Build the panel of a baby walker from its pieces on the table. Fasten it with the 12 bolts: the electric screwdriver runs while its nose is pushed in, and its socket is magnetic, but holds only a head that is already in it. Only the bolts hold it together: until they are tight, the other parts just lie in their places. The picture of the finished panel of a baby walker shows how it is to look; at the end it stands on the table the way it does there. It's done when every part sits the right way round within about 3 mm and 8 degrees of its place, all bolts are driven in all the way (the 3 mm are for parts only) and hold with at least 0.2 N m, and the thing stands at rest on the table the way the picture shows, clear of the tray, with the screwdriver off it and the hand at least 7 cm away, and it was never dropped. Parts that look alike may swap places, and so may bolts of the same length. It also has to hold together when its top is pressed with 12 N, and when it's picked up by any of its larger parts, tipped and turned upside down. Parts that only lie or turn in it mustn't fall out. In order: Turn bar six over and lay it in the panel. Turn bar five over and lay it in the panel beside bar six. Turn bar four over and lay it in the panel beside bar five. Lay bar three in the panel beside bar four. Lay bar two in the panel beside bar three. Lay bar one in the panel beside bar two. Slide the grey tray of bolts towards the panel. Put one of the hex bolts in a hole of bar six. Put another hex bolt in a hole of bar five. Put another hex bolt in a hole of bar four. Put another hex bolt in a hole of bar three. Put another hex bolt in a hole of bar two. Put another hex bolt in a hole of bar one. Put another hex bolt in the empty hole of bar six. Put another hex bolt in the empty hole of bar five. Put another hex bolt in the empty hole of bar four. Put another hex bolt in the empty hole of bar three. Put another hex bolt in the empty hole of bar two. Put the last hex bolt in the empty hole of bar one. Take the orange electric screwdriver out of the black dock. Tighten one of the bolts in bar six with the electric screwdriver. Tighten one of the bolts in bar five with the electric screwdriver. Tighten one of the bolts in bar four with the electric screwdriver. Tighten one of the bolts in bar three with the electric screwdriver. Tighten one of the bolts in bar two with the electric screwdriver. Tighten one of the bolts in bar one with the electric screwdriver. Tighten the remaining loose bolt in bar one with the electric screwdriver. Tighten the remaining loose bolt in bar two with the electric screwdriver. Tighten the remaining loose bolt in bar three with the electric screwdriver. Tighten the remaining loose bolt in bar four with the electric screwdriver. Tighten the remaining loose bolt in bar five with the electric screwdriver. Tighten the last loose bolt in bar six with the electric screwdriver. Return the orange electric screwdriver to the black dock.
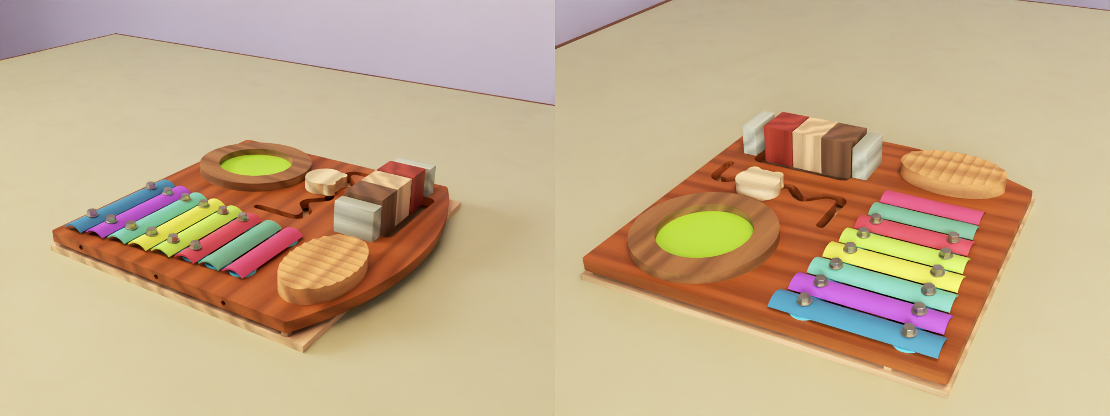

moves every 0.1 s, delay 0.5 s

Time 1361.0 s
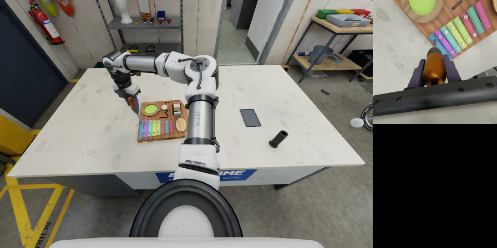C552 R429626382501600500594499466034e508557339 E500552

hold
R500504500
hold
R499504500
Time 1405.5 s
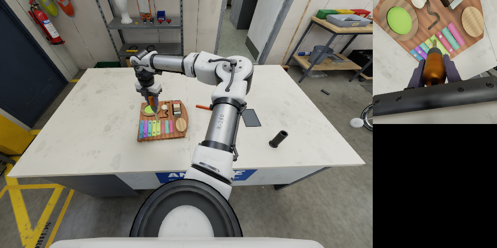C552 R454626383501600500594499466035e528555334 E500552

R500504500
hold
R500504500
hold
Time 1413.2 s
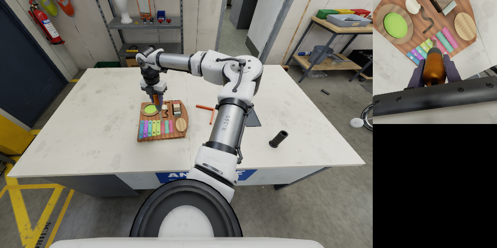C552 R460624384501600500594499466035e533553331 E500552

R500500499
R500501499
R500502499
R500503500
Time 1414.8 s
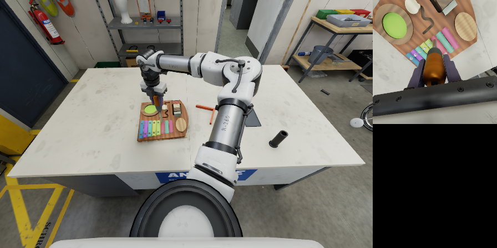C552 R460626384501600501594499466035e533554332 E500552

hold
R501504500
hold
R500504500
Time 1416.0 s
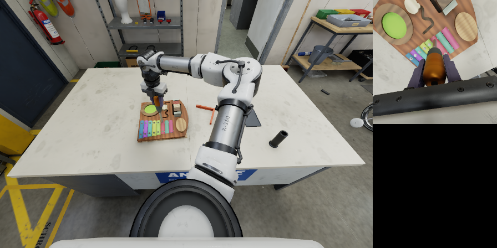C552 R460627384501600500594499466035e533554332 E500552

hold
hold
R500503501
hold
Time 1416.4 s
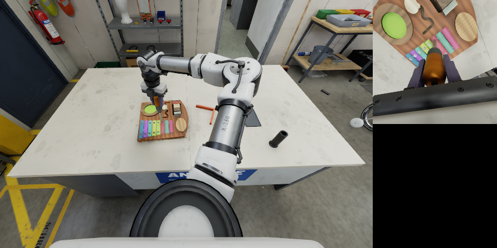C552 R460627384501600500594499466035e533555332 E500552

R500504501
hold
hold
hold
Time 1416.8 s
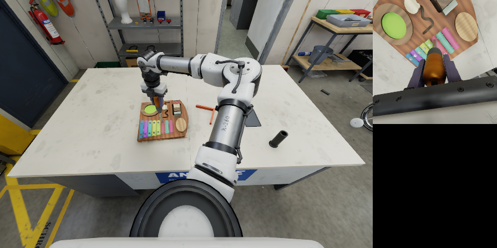C552 R460627384501600500594499466035e533555332 E500552

R499504500
hold
hold
hold
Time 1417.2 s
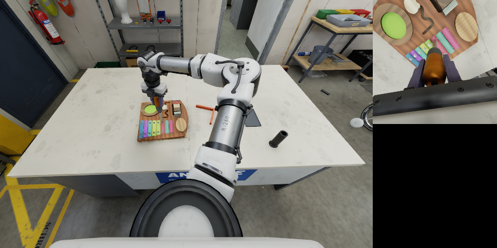C552 R460627384501600500594499466035e533555332 E500552

hold
hold
hold
hold
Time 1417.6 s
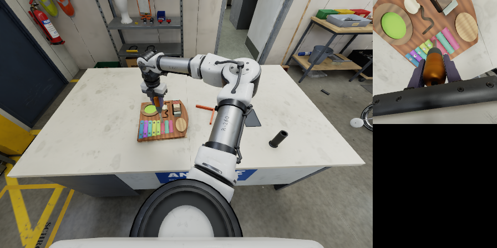C552 R460628384501600500594499466035e532555332 E500552

hold
hold
hold
hold
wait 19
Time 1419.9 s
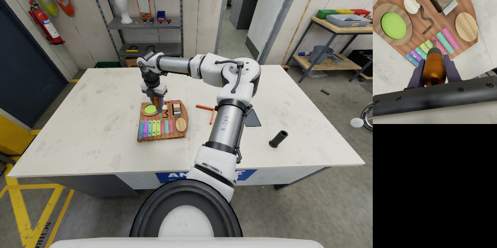C552 R460628384501600500594499466035e532555332 E500552

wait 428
R500500500
R501494500
R501485500
R501475499
R509469497500501500500
R523473494500502500500e519489487
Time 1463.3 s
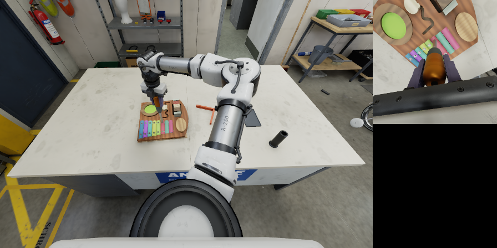C552 R460628384501600500594499466035e532555332 E500552

R538481493500503500500
R547488491500504500500
R550492489500505500500
R550494489499505500500
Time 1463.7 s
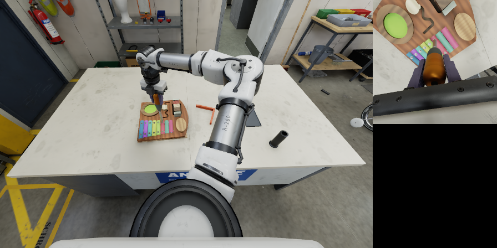C552 R462619383501600500594499465035e534550330 E500552

R551495489499505500500
R553494488500505500500e533499468
R553493486500505500500e535510468
R553492485500505500500
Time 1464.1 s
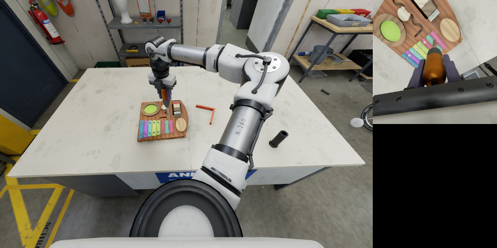C552 R477613380501600500592500461035e548547320 E500552

R552493486500505500500e528506467
R552493487500505499500
R552493489499505499500
R552492490499505500500
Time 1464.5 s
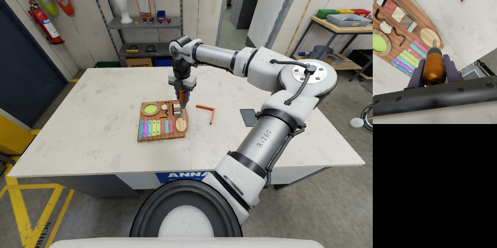C552 R499611375500600500589500454035e562548307 E500552

R552491490500505500500
R552491488500505500500
R552490488500505500500
R551490489500505500500
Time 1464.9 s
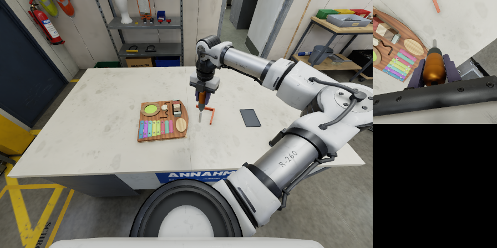C552 R520609369501600500585499448035e572549293 E500552

R551491490500505499500
R552492490500505499500
R552493489500505500500
R552495488500505500500
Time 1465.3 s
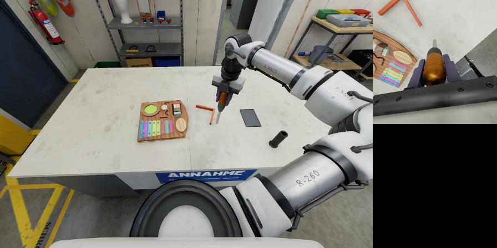C552 R542606365500600499582499442035e578549280 E500552

R552495489500505500500
R553494490500505500500
R554493490500505499500
R555494489500506499500
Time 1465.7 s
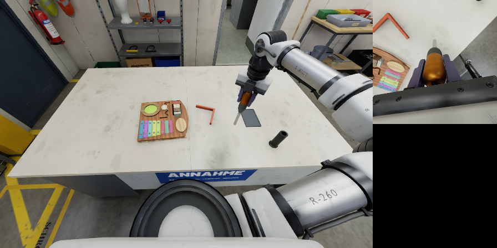C552 R564602360501600499577499436035e581549270 E500552

R554494489500505500500
R553493489500505500500
R547495491500505499500
R539500493500504499500
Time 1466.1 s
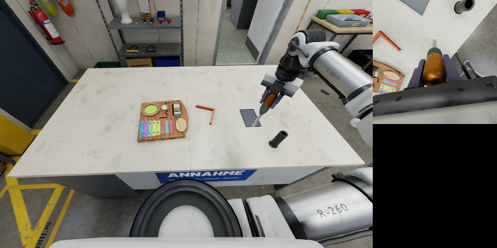C552 R586600355500600499572500431035e582550265 E500552

R526506495
R513511497500501500500
R503510499
R500505500
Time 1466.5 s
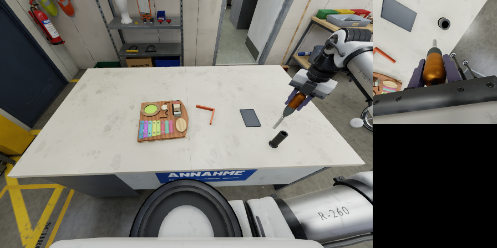C552 R609598351500600499567500425035e582551266 E500552

hold
hold
hold
hold
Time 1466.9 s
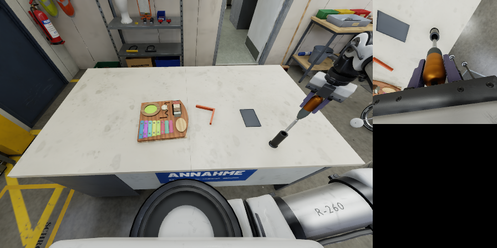C552 R618601349500600499564499423035e583554267 E500552

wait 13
R500500500
R502506501
R503512502
R502516502
R501517502
R500518502
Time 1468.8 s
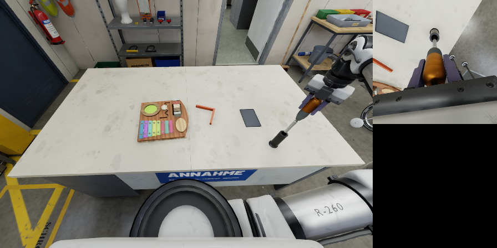C552 R618602349500600499564499423035e583554267 E500552

R499519501
R500524500
R501529499
R500529499
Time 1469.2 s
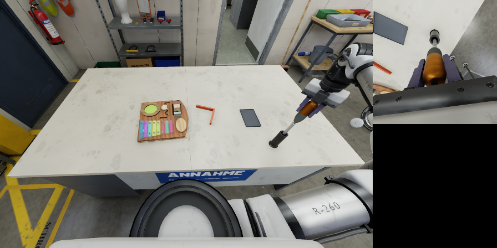C552 R619609350500600499564499423035e583557267 E500552

R499523499
R500516499
R501512499
R501509500
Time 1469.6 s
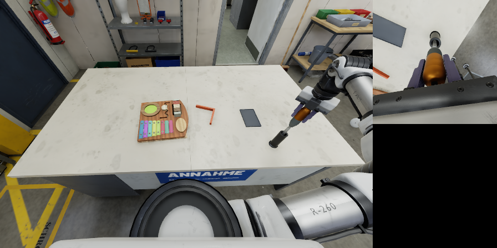C552 R619619350500600499564499423035e585562267 E500552

R500507500
R500505500
R500504500
R500503500
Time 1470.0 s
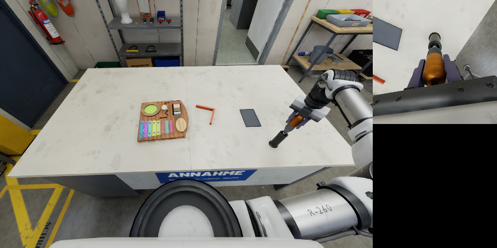C552 R619627350500600499564499423035e585566266 E500552

R499503500
R499503500
R499502499
R500502499
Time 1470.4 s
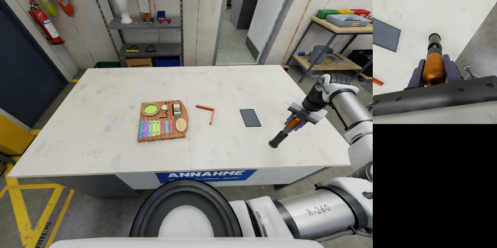C552 R619630350500600499564499423035e585567266 E500552

hold
R500501500
R500501500
R500501500
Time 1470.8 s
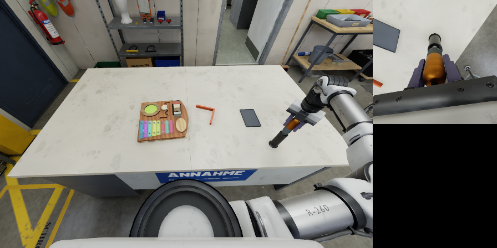C552 R619632349500600499564499423035e585568266 E500552

hold
hold
hold
R499499500500500500517
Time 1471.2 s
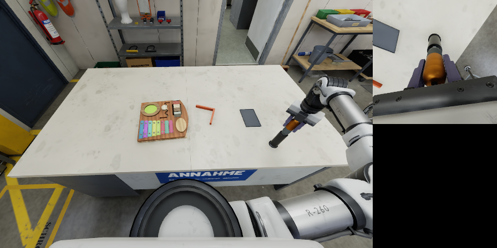C552 R619633349500600499564499423035e586569266 E500552

R500500500
hold
hold
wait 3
R499496500
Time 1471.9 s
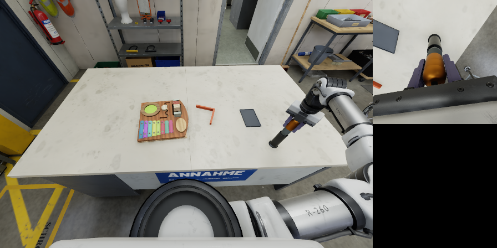C552 R619633350500600499564499423047e586569266 E500552

R500489500
R500480500
R501473501
R501468501
R499466500
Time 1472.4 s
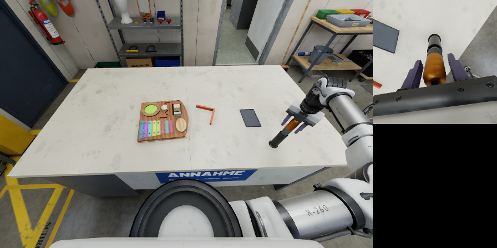C552 R619633350500600499564499423052e586569266 E500552

R499465499
R500467499
R501473500
R501480500
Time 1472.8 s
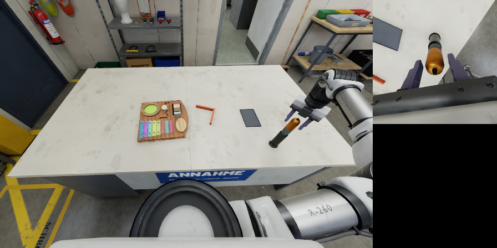C552 R619622350500600499564499423052e585563267 E500552

R500489500
R500495500
hold
hold
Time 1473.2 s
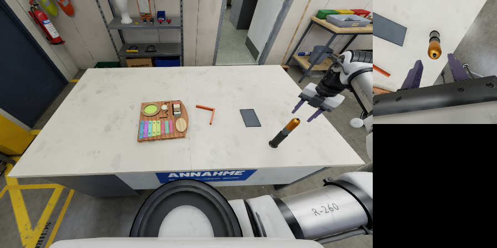C552 R619608350500600499564499424052e584557267 E500552

hold
hold
hold
hold
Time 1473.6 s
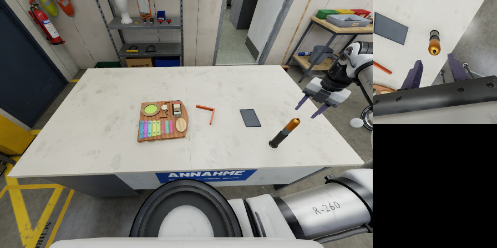C552 R619606350500600499564499423052e583556267 E500552

hold
hold
hold
hold
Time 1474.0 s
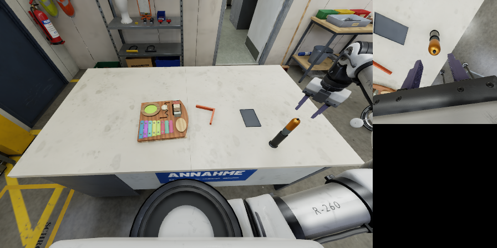C552 R619606350500600499564499423052e583556267 E500552

hold
hold
hold
hold
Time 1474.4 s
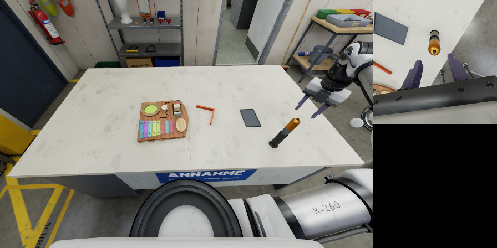C552 R619606350500600499564499423052e583556267 E500552

done
